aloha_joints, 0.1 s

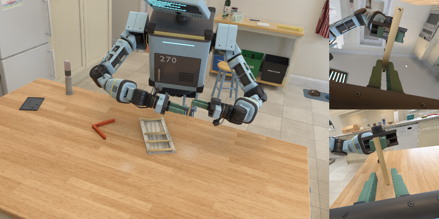R joints 77 27 -68 92 124 -35 -70, 495 74 961, 0 98 -18, 100 1 3, 30. L joints 53 39 -32 93 144 -62 -87, 493 127 1011, 0 -99 17, 100 1 3, 11. Torso joints 436. Base. Camera 1777 118 1665, -87 -8 -48, -14 99 8
[0.919, 0.682, -0.561, 1.617, 2.511, -1.091, -1.520, 0.10, 1.336, 0.468, -1.189, 1.604, 2.169, -0.615, -1.222, 0.27, 0.436, 0.000, 0.000, 0.000]

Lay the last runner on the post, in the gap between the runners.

[0.920, 0.682, -0.561, 1.617, 2.511, -1.090, -1.520, 0.00, 1.340, 0.430, -1.200, 1.580, 2.147, -0.599, -1.210, 0.27, 0.436, 0.000, 0.000, 0.000]
